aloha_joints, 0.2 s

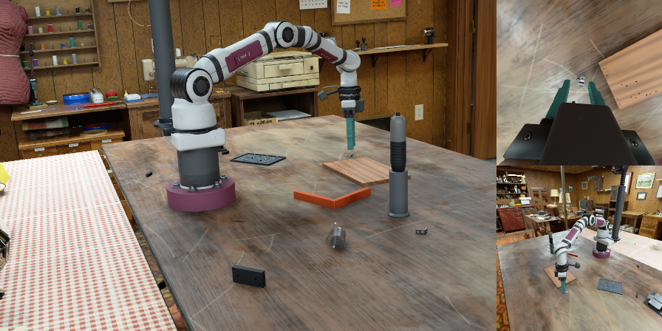R joints -20 66 51 -21 73 34, 518 189 42, 1 0 -100, -56 -83 -1, 36. Camera -315 -1402 450, 29 92 -25, 95 -32 -7
[-0.351, 1.149, 0.895, -0.363, 1.281, 0.594, 0.45]

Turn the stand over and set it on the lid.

[-0.347, 1.154, 0.896, -0.358, 1.286, 0.602, 0.45]
